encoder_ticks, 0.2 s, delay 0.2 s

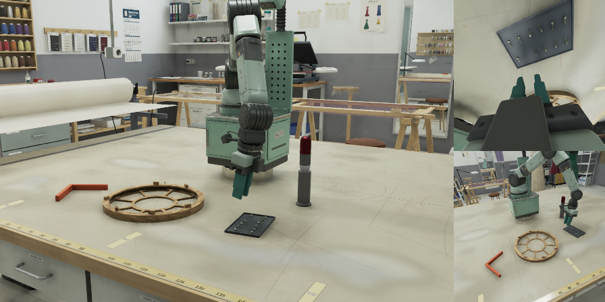R joints -31 54 5 99 -23 37 -35, 409 211 78, 0 -21 -98, 100 -1 0, 22. Camera 1460 827 465, -83 -52 -22, -53 85 0
1693,2661,2106,3172,1781,2467,1651,22

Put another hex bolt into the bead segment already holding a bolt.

1745,2737,2189,3096,1787,2392,1562,17
